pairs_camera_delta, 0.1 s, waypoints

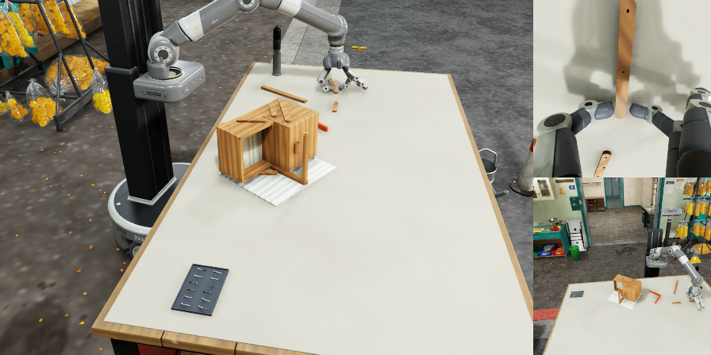R 308 -390 2130, 7 83 56, 99 -11 4, 23, tips 0 -25 158, 30 115 165, 0 22 161, -30 124 157. Base. Camera 855, 0 -84 -55

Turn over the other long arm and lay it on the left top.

position x=-5 y=-25 z=+38 rotation rx=+0.0 ry=-0.6 rz=+0.9 thumb thumb_x=+0 thumb_y=+0 thumb_z=+0 index index_x=+0 index_y=+8 index_z=-6 middle middle_x=+0 middle_y=+0 middle_z=+0 ring ring_x=+0 ring_y=+0 ring_z=+0 | base forward=+0 left=+0 turn_left=+0.1
